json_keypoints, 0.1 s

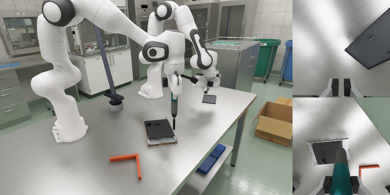R 525 -27 256, 0 1 -100, 70 -71 -1, 31. L 455 462 91, 4 -26 -96, 49 84 -21, 9. Camera 964 -655 585, -64 65 -41, 73 69 -5
{"right": {"points": [525.6, -27.4, 376.2, 507.5, -8.4, 256.4, 543.2, -44.8, 256.1]}, "left": {"points": [449.5, 493.4, 206.1, 461.7, 473.9, 87.5, 447.6, 449.7, 93.5]}}

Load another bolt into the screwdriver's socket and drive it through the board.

{"right": {"points": [525.8, -27.4, 377.3, 518.3, -19.3, 257.4, 532.5, -33.8, 257.2]}, "left": {"points": [443.9, 509.7, 200.0, 456.3, 503.0, 80.0, 436.3, 481.7, 82.7]}}
